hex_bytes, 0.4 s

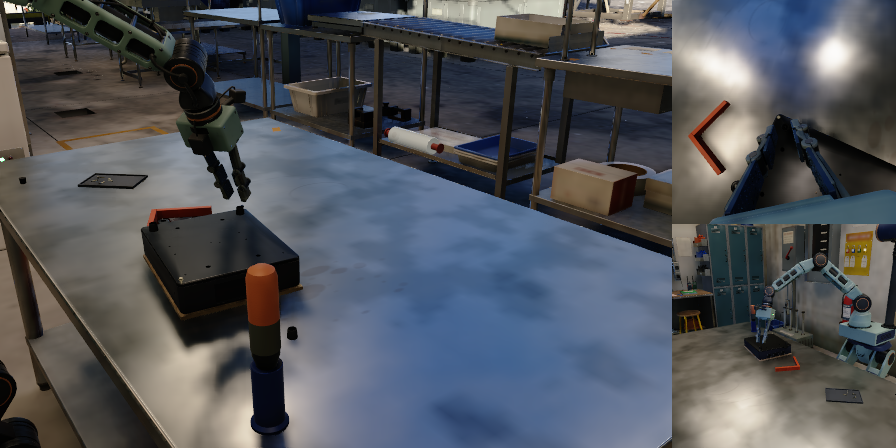R -201 412 1177, 17 91 39, 92 0 -39, 27. Base. Camera 532, 0 38 92, 100 1 0

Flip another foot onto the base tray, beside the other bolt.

8127F97EF800800800C8F800800800
